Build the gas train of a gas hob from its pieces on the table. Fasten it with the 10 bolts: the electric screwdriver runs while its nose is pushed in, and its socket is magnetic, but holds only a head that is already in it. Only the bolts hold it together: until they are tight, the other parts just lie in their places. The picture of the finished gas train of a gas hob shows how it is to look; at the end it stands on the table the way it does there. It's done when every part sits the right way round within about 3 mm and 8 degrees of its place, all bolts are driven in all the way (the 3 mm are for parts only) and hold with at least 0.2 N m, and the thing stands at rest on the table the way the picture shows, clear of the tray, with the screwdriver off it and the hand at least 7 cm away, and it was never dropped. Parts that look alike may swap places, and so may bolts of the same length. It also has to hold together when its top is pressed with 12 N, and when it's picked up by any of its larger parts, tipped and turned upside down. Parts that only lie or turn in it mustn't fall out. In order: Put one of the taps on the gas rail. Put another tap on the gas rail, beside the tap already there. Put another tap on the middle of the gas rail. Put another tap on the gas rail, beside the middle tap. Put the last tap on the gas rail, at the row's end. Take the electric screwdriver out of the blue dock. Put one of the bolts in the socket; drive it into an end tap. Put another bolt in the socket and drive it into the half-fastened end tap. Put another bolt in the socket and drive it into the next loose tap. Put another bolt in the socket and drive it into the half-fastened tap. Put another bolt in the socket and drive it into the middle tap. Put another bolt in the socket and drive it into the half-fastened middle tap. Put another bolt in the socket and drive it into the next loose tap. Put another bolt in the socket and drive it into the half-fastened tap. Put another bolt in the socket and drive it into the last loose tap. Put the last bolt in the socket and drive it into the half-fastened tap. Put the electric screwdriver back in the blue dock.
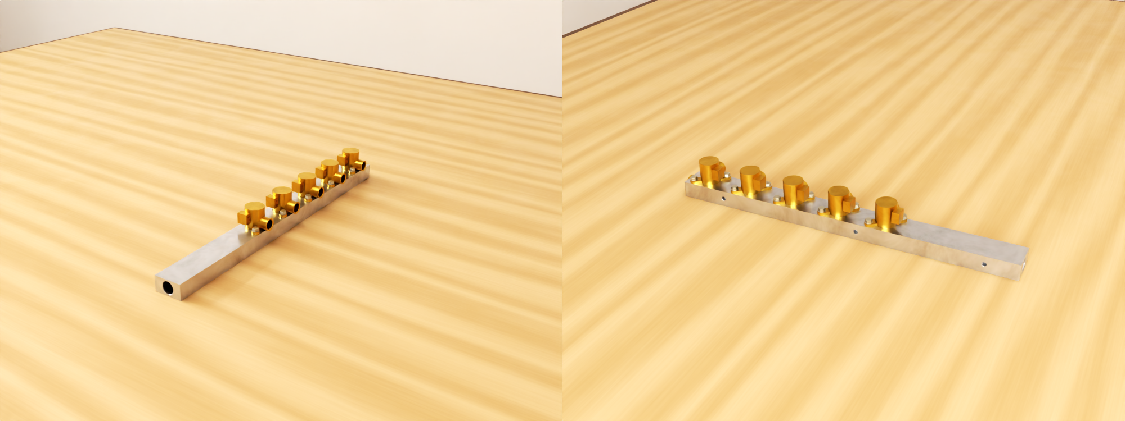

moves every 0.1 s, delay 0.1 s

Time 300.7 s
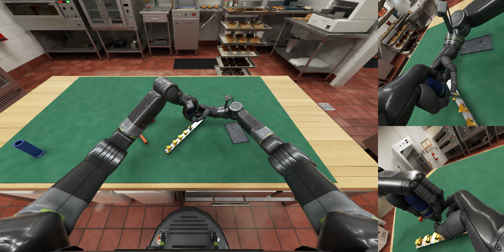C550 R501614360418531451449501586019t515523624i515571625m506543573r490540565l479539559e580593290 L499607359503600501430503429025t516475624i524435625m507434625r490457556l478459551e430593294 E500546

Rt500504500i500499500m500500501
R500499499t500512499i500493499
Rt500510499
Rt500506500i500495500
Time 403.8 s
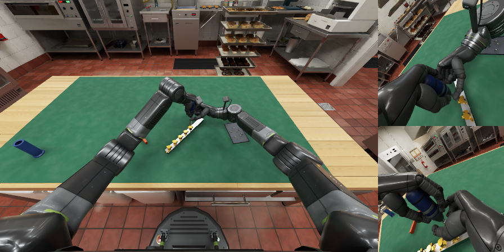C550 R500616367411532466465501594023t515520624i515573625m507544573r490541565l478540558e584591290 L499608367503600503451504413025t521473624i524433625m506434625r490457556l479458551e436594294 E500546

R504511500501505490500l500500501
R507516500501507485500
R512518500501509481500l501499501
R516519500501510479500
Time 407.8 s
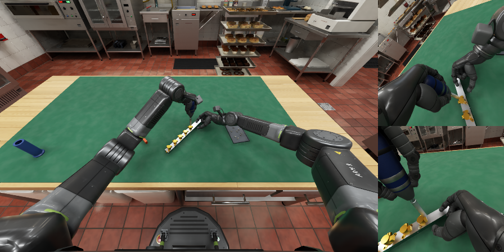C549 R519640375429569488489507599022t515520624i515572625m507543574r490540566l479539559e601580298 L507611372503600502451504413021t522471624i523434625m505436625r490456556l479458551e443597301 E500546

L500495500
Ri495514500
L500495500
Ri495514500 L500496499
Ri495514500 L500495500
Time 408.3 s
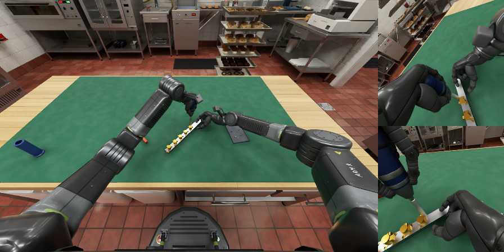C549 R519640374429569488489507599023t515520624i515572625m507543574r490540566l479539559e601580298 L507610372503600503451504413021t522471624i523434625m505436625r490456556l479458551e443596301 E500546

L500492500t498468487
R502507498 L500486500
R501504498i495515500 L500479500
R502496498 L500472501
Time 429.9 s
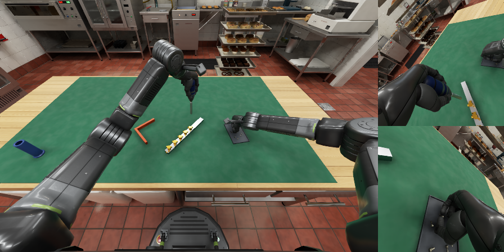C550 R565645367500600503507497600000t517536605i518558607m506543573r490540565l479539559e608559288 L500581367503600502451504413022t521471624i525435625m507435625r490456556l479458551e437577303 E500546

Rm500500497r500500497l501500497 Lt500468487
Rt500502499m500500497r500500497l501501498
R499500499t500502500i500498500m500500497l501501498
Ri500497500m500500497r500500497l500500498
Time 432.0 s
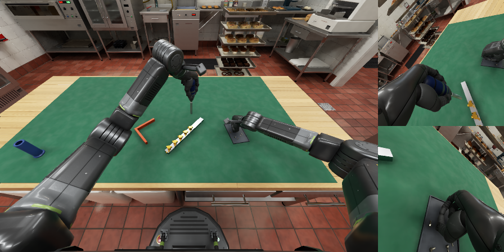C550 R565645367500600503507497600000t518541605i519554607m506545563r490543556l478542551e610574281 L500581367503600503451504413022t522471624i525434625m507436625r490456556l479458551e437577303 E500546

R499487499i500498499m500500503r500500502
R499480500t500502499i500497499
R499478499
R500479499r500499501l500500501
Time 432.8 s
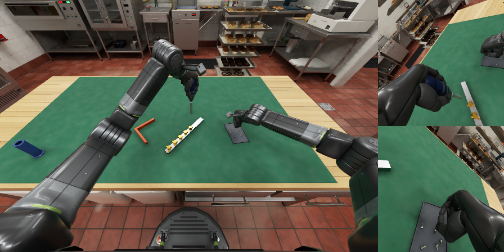C550 R565635366501600502507498600000t518541606i519554607m506545565r490542559l478541553e612570280 L499581367503600502451504413022t522471624i525434625m507436625r490456556l479458551e436577303 E500546

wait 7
Li497514496
hold
hold
R499498499 Lm498519490
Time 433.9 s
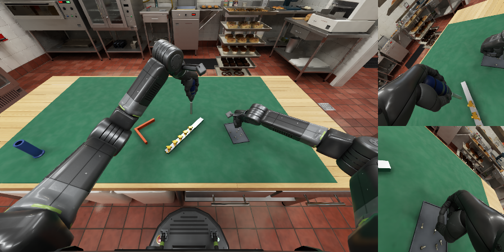C550 R565635366500600502507498600000t518541606i519554607m506545565r490542559l478541553e612570280 L500581367503600502451504413022t523471624i524434626m507436625r490456556l479458551e436577303 E500546

R497497498501499498500 Li498515495
R494495497501498497500 Lm499518491
R490492495502497495500 Li498515495m501516492
R487489494503497492500
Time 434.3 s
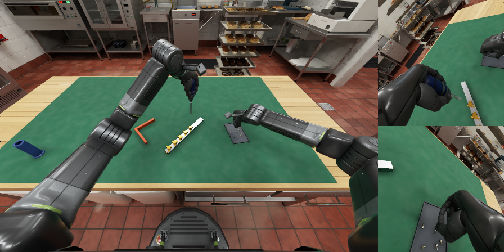C550 R563633366504600504504496600000t518541606i519554607m506545565r490542559l478541553e612569281 L499581367503600502451504413021t523471624i524434625m504437624r490456556l479458551e436577303 E500546

R482486493504496490500
R479484492505494488500
R476482491506493485500i501497498e489495512
R472480489507492482500 Lt499468487
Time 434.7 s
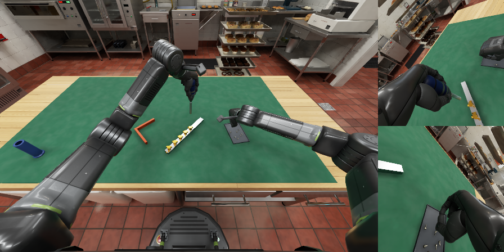C550 R556627363520597512496489599000t518541606i519554607m506545566r490542559l478541553e609568284 L500581367503600502451504413021t523471624i524434625m504437624r490456556l479458551e436577303 E500546

R469477488508491481500
R469477487508490480500 Lt498468487
R468477488508490480500
R468480489508490479500e473493522
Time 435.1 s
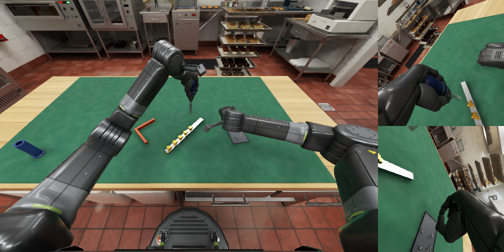C550 R545619359542587527479481596000t518541606i519554607m506545566r490542559l478541553e602567291 L500581367503600502451504413021t523471624i524434625m504437624r490456556l479458551e437577303 E500546

R467482492508490479500t501502499
R467484494508490480500
R466486495508491480500 L500494501500501500500
R467488496508491480500e464494518 L502490502500503500500t497468487
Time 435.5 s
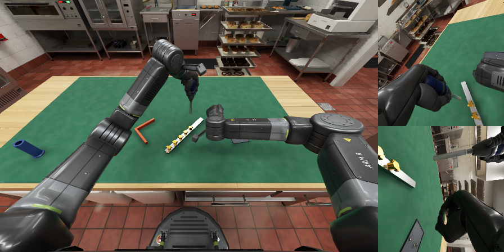C550 R534612357558571541462479590000t518541606i519553607m506545566r490542559l478541553e593565297 L500581367503600502451504413021t523471624i524434625m504437624r490456556l479458551e437577303 E500546

R467490500508491479500 L504483505500505499500
R468491503508490479500 L506478508500507499500
R468495505508490480500 L509473511500509499500
R469497506508490481500 L510469512501510500500
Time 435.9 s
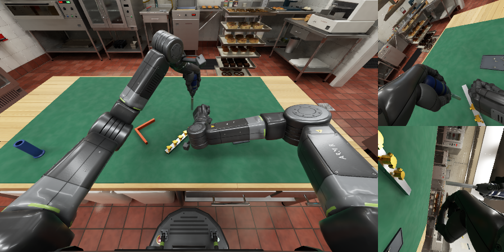C550 R520607359569543558443483580000t518541606i519553607m506545566r490542559l478541553e575563305 L502573371504600501443503418021t522471624i524434625m504437624r490456556l479458551e441569305 E500546

R471497507508491481500e466495508 L511468510501510500500
R472496508508491481500 L511470508501510499500
R476496509507491483500 L511477502500508499500
R480497509505492485500 L512483496500506499500e507483502
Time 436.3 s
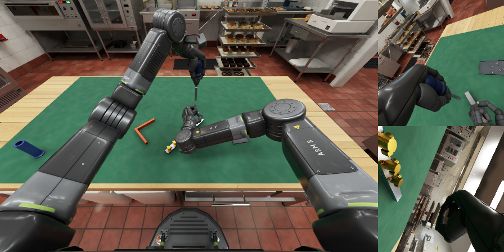C550 R509606363569518570430492571000t518541606i519553607m506545566r490542559l478541553e562561307 L507563374505600501432504426021t522471624i524434625m504437624r490456556l479458551e446558307 E500546

R486497508504494488500e488501501 L514490488e501491501
R489497507504495491500e493508500 L515495482501502500500
R492499505503496493500 L514499480t497468487
R496498505502497495500 L512501483500500500500
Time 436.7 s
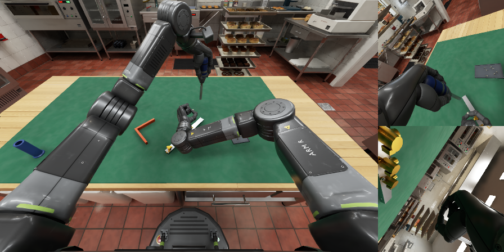C550 R504604367566504575425499566000t518541606i519553607m506545566r490542559l478541553e559563307 L513561369505600502430505429021t522471624i524434625m504437624r490456556l479458551e447558308 E500546

R499497504 L509500487
R502498503 L506500490
L504499494m502517492
hold
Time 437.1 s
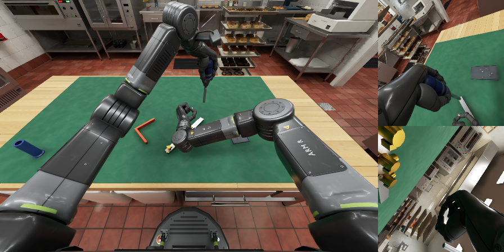C550 R504604368565502576424500565000t518541606i519553607m506545566r490542559l478541553e559562307 L516561365505600501430504429021t521471624i524434625m504436625r490456556l479458551e448559307 E500546

L500498498
hold
Lt498469487
hold
hold
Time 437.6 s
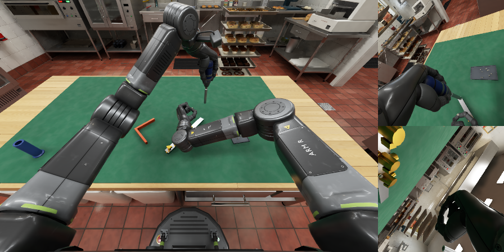C550 R504604368565503576424500565000t518541606i519553607m506545566r490542559l478541553e559562307 L516561365505600501430504429022t521471624i524434625m506435625r490456556l479458551e448559307 E500546

L500498499
hold
hold
Lt499468487
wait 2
Lt499469487
hold
Li497514495
hold
Lm499518491
Lt500468487
hold
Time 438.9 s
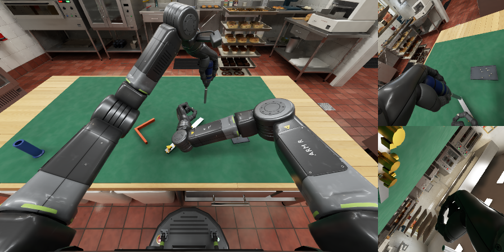C550 R504604368565503576424500565000t518541606i519553607m506545566r490542559l478541553e559562307 L516561365505600501430504429021t521471624i523434625m505436625r490456556l479458551e448559307 E500546

hold
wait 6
L497498499500499500500
L493498499500497500500
L488500500500494501500
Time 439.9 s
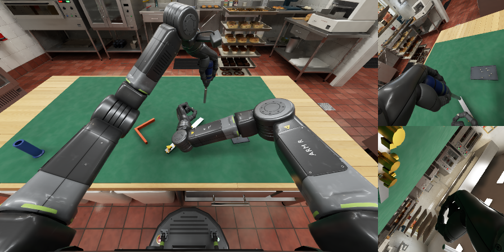C550 R504604368565503576424500565000t518541606i519553607m506545566r490542559l478541553e559562307 L515561365505600501431504428021t521471624i523434625m504436625r490456556l479458551e447559307 E500546

L483502501500492501500
L479503502500490501500
L477503502501488501500e483504499
L479503501501489501500
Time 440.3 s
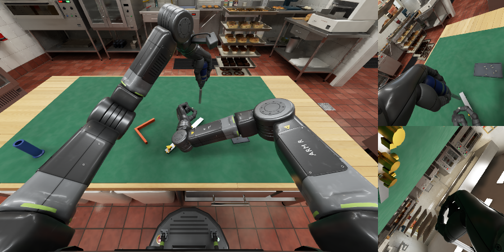C550 R504604368564503576424500565000t518541606i519553607m506545566r490542559l478541553e559562307 L509563366504600502438504421021t521471624i523434625m504436625r490456556l479458551e443561307 E500546

L484503500500491501500e485500499
L490503500500494501500t499468486
L494500500500496501500e490495500
L498500499
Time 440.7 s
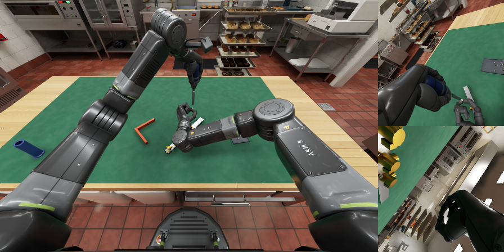C549 R508606372564503577423500564000t518541606i519553607m506545566r490542559l478541553e563564311 L506567370502600503449504414021t521471624i523434625m504436625r490456556l479458551e442564310 E500546

L499498499t499469487
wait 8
Lt498469487
hold
hold
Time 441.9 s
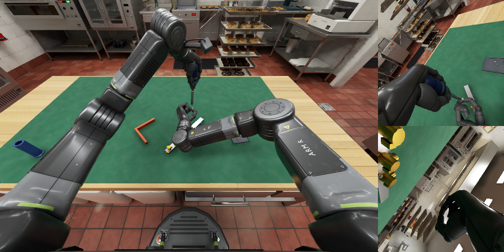C550 R504604368565503576424500565000t518541606i519553607m506545566r490542559l478541553e559562307 L502565367502600503450503413021t521471624i523434625m504436625r490456556l479458551e436561307 E500546

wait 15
Rt500502499i500498499
R499496499
R497493498
R496489498
R498488499
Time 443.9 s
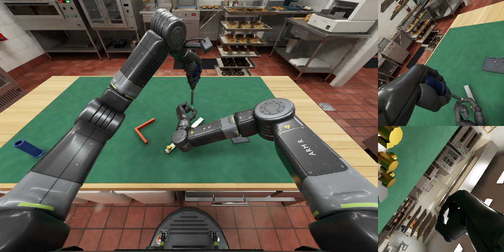C550 R503602368564503576424500564000t518541606i519553607m506545566r490542559l478541553e559561307 L502565367502600503450503413021t521471624i523434625m504436625r490456556l479458551e436561307 E500546

R500489499
R501491499
R500493499
R500495499
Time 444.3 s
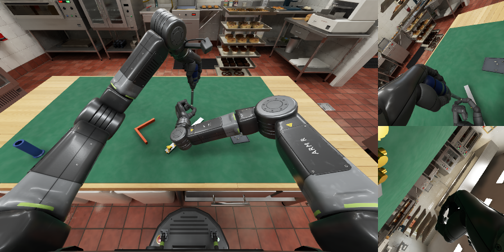C549 R507601372564503577423500564000t518541606i519553607m506545566r490542559l478541553e563561312 L505567370502600503451503413021t521471624i523434625m504436625r490456556l479458551e440563310 E500546

R500496499
hold
R501498500
R502498500
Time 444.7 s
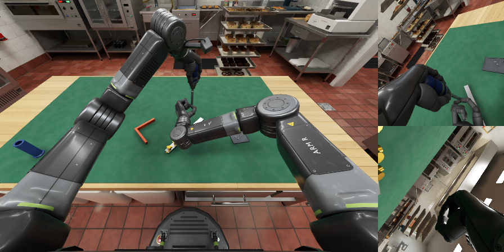C550 R503598368565503576424500565000t518541606i519553607m506545566r490542559l478541553e560559308 L502565367502600503450503413021t521471624i523434625m504436625r490456556l479458551e436561307 E500546

R502498500
R501498500
hold
R500497499
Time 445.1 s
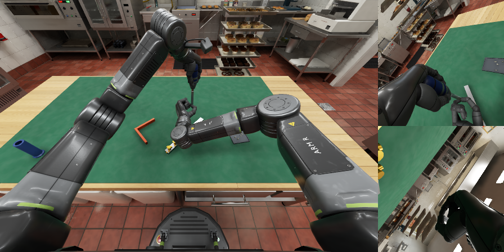C550 R503597369564503576424500565000t518541606i519553607m506545566r490542559l478541553e560558308 L502565367502600503450503413021t521471624i523434625m504436625r490456556l479458551e436561307 E500546

hold
hold
R501500499
R501501499
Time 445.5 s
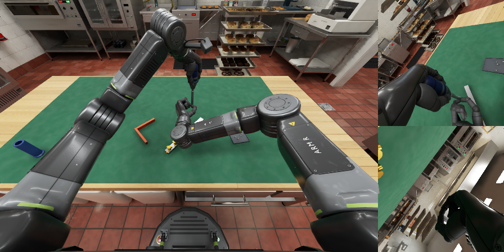C550 R503597368565503576424500565000t518541606i519554607m506545566r490542559l478541553e560558308 L502565367502600503450503413021t521471624i523434625m504436625r490456556l479458551e436561307 E500546

R501504499 Lt497469487
R500505499
R500507499t500502499
R500508499
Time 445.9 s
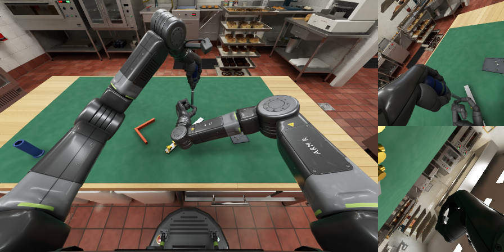C550 R503599369565503576424500565000t518541605i519553607m506545566r490542559l478541553e560560308 L502565367502600503450503413021t520471624i523434625m504436625r490456556l479458551e436561307 E500546

R500510499t500502499 Lm501518491
R500510499
R500495499 Lt498468487
hold
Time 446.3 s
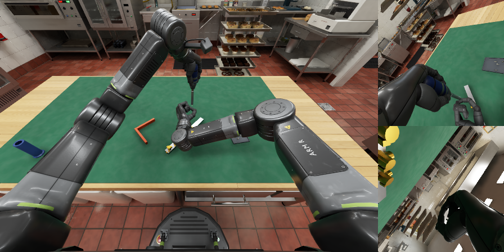C550 R503603369565503576424500565000t518542605i519552607m506545566r490542559l478541553e559562307 L502565367502600503450503413021t520471624i523434625m505435625r490456556l479458551e436561307 E500546

hold
Lt499468487
hold
hold
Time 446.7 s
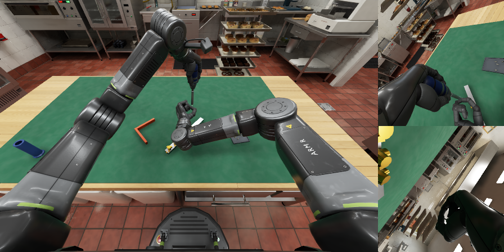C550 R503601369565503576424500565000t518542605i519552607m506545566r490542559l478541553e560561307 L502565367502600503450503413021t521471624i523434625m505435625r490456556l479458551e436561307 E500546

hold
hold
hold
hold
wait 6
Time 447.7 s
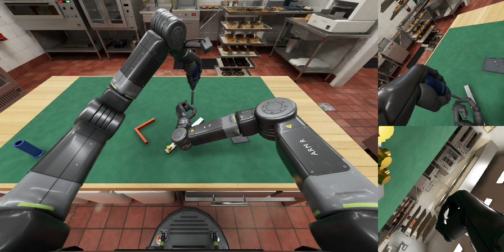C550 R503601369565503576424500565000t518542605i519552607m506545566r490542559l478541553e560561307 L502565367502600503450503413021t521471624i523434625m505435625r490456556l479458551e436561307 E500546

hold
Lt500468487
hold
Li498514496
hold
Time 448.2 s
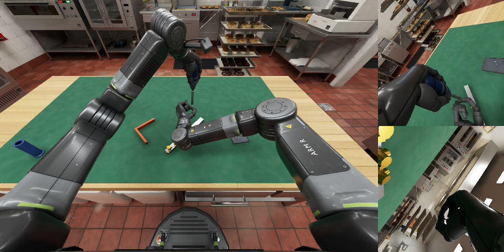C550 R503601369565503576424500565000t518542605i519552607m506545566r490542559l478541553e560561307 L502565367502600503450503413021t521471624i524434625m505436625r490456556l479458551e436561307 E500546

hold
hold
hold
hold
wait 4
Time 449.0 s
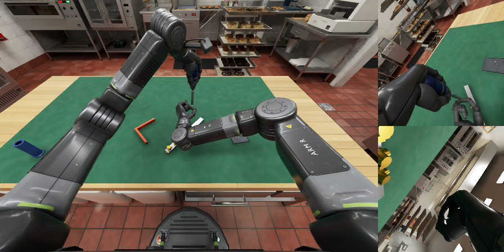C550 R503601369565503576424500565000t518542605i519552607m506545566r490542559l478541553e560561307 L502565367502600503450503413021t521471624i524434625m505436625r490456556l479458551e436561307 E500546

hold
hold
hold
hold
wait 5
